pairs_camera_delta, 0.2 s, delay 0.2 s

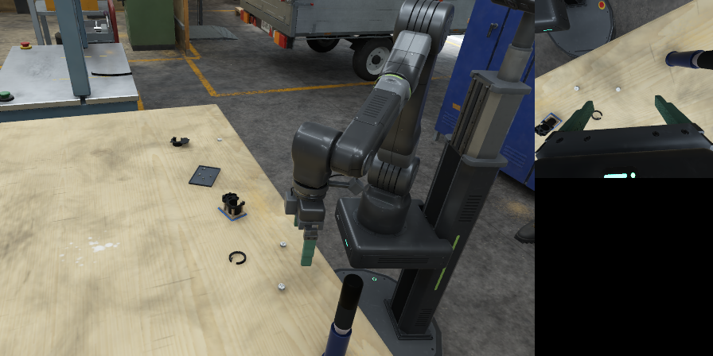R 74 129 827, -6 84 54, 5 55 -84, 110. Base. Camera 1488, 6 -84 -54

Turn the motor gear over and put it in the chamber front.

position x=-2 y=+16 z=+9 rotation rx=+0.1 ry=+0.1 rz=-0.1
